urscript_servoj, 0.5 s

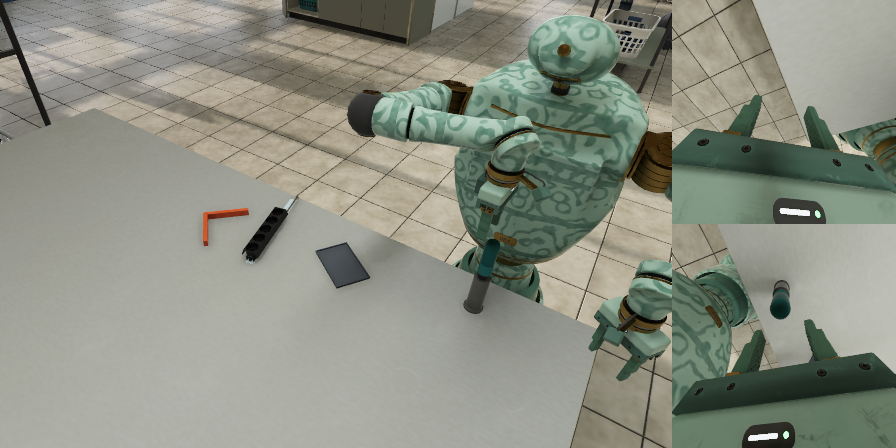R joints 114 18 -86 122 140 -109 55, 341 -21 247, 0 1 -100, 100 -8 0, 56. L joints 80 64 -76 122 115 -111 -123, 426 283 113, 0 0 -100, -59 -81 0, 60. Torso joints 258. Base. Camera 1167 107 866, -66 -41 -63, -55 84 3
servoj([1.9860, 0.3089, -1.4939, 2.1324, 2.4349, -1.9111, 0.9559]) # right
rq_move(126) # right
servoj([1.3914, 1.1100, -1.3206, 2.1252, 2.0148, -1.9321, -2.1507]) # left
rq_move(116) # left
set_torso([0.258])
set_base([0.000, 0.000, 0.0000])

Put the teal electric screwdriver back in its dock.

servoj([1.9978, 0.3672, -1.4914, 2.1737, 2.4573, -1.9164, 0.9420]) # right
servoj([1.3913, 1.1099, -1.3213, 2.1276, 2.0144, -1.9324, -2.1480]) # left
